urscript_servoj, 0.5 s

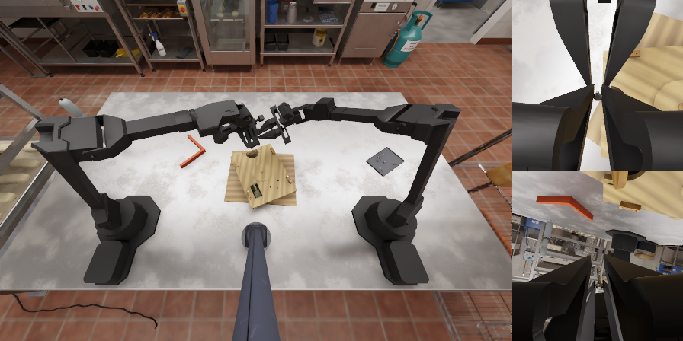R joints 38 26 94 82 60 48, 363 -12 903, -23 90 -36, -89 -35 -29, 11. L joints 63 20 80 -16 53 -4, 350 2 923, 40 -31 -86, -89 -34 -30, 6. Head 0 60. Camera -93 0 1412, 50 0 -87, 0 -100 0
servoj([0.6644, 0.4622, 1.6471, 1.4337, 1.0407, 0.8328]) # right
rq_move(213) # right
servoj([1.0973, 0.3517, 1.3883, -0.2779, 0.9320, -0.0646]) # left
rq_move(231) # left
set_head([0.0006, 1.0462])

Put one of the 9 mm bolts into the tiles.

servoj([0.5986, 0.4091, 1.6931, 1.3832, 1.0740, 0.7423]) # right
servoj([1.1011, 0.3363, 1.3956, -0.2768, 0.9435, -0.0598]) # left
rq_move(255) # left
